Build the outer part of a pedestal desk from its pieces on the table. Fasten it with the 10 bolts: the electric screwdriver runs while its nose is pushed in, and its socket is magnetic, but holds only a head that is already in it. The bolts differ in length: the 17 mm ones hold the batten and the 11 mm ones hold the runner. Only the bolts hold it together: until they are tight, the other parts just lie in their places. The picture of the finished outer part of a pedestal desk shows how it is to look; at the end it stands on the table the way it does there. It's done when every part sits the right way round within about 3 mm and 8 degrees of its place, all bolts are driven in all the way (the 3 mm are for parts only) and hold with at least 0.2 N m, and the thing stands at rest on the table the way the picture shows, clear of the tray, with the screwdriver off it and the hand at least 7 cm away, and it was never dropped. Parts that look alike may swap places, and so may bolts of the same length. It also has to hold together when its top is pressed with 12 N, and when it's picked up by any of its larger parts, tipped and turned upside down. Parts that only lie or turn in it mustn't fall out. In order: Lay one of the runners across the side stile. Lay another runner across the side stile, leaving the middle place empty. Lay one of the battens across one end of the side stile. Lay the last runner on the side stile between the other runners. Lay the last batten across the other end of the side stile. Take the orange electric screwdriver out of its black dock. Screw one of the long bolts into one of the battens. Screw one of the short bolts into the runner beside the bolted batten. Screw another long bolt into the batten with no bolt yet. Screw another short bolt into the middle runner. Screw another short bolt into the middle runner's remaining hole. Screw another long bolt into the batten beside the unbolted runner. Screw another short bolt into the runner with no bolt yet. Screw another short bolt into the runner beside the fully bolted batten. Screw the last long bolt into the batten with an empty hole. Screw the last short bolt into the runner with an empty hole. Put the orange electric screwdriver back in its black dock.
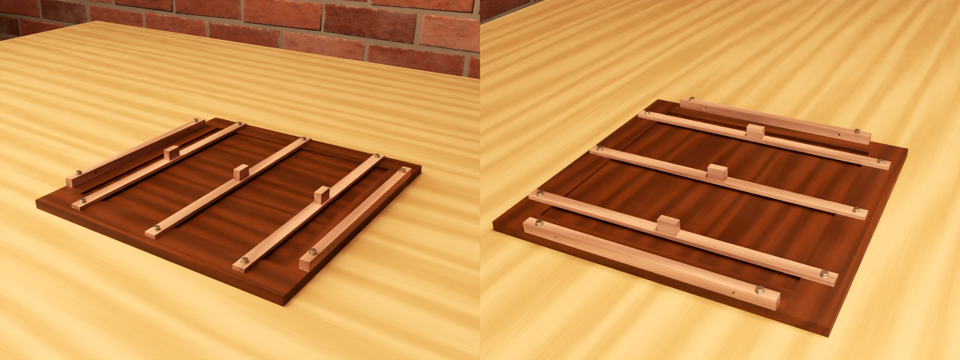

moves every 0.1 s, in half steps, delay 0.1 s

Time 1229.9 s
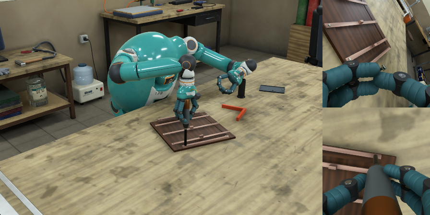C524 R521663591500600495418498442020t500481644i512517646m488519646e451621614 L571669686424536446441427534000t500505629i512496630m488496630e605673787

R468504477516500477500t500518493i500485495
R461508472524500470500i500486495m500484495
R460516471525500469500t500518493
R460520471523500468500m500485495
R462522470522500469500i500487495
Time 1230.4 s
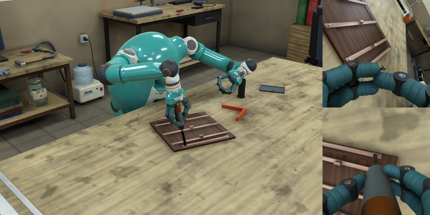C524 R513664586522597511421525444020t500481645i512517646m488519646e437623615 L571669686424536446441427534000t500505629i512496630m488496630e605673787

R469514475519500474500
R480500483513500482500t500517493
R494478501508500489500
R504450518
R518438543498500499500
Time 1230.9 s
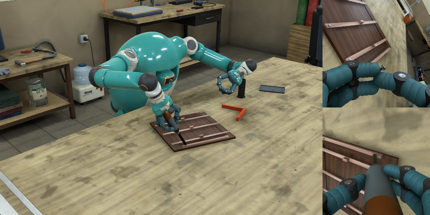C524 R507664582541587525428548450020t500481645i512517646m488519647e429626617 L571669686424536446441427534000t500505629i512496630m488496630e605673787

R532444565498502499500
R537450581498502499500
R537452589
R537452591498500499500
R537454589498502496500
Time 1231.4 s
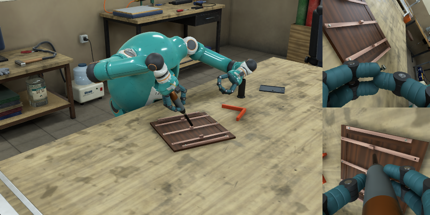C524 R515650600543587524428548450020t500481645i512517646m488519647e427621618 L571669686424536446441427534000t500505629i512496630m488496630e605673787

R537454586
R533458583
R535458587498500499500
R536462590
R537464591500500497500e541482495
